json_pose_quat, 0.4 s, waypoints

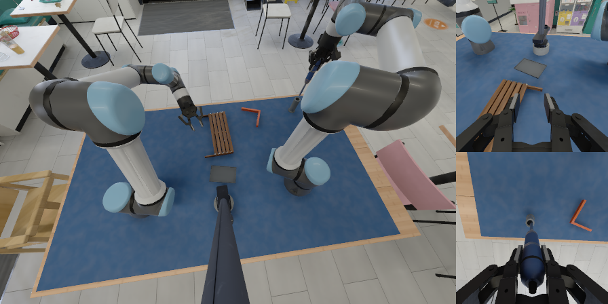R 560 -540 337, 0 1 -100, -5 100 1, 30. L 399 97 170, -78 -33 -53, -34 94 -9, 40. Camera -99 -8 843, 43 -6 -90, -13 -99 0
{"right": {"position": [0.560, -0.540, 0.337], "rotation": [0.002, 0.024, -1.000, -0.003], "gripper": 0.030}, "left": {"position": [0.399, 0.097, 0.170], "rotation": [0.471, 0.128, -0.864, 0.121], "gripper": 0.040}}

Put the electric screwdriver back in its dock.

{"right": {"position": [0.564, -0.546, 0.254], "rotation": [0.001, 0.024, -1.000, 0.001], "gripper": 0.000}, "left": {"rotation": [0.471, 0.127, -0.865, 0.120]}}
